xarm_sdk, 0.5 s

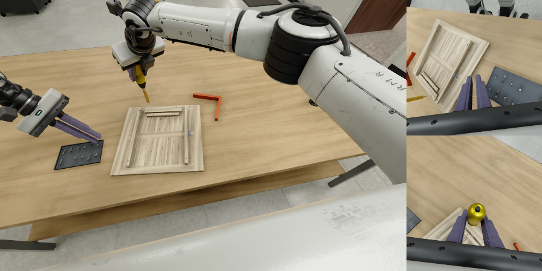R 679 99 186, 50 29 -82, 50 -87 0, 33. L 525 272 76, -13 -53 -84, -51 76 -40, 9. Base. Head -12 55. Camera 141 -15 537, 56 -12 -82, -21 -98 0
right.set_servo_cartesian([679.3, 99.4, 186.0, -179.9, -35.2, 30.0])
right.set_gripper_position(216)
left.set_servo_cartesian([524.9, 272.3, 75.9, -154.4, -21.5, -156.1])
left.set_gripper_position(62)
base.move(0.0, 0.0, 0.0)
head.move(-12.0, 54.9)

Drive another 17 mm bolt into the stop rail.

right.set_servo_cartesian([683.2, 98.3, 172.4, -180.0, -35.6, 30.0])
right.set_gripper_position(0)
left.set_servo_cartesian([543.4, 357.9, 63.8, -171.1, -2.9, -173.5])
left.set_gripper_position(64)
